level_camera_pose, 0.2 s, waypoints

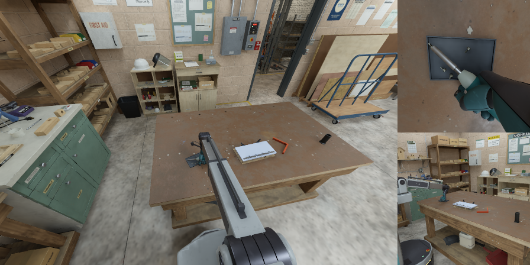R 25 849 559, -11 47 -88, 19 88 45, 0, tips 36 65 101, 19 31 73, 5 28 74, -9 26 68, -20 27 68. Base. Camera 872, 0 67 74, 100 0 0
R506712390489547412519588545000t500500500i500500500m500500500r500500500l500500500 B500500500

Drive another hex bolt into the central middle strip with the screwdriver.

R505712388484547413521588544000t498502500i501498494m500501501r501500493l502500485
